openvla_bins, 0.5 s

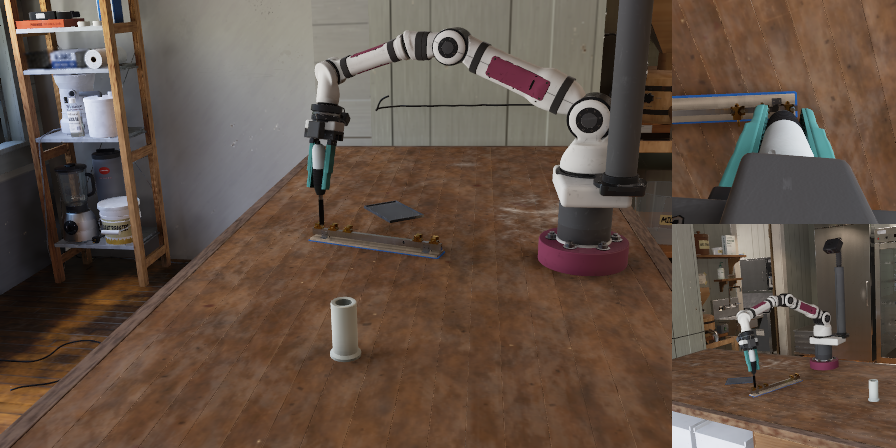R -39 -91 1525, -11 99 10, -81 -15 56, 30. Camera 516, -4 -95 -31

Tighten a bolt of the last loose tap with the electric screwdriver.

128 130 128 128 128 128 0
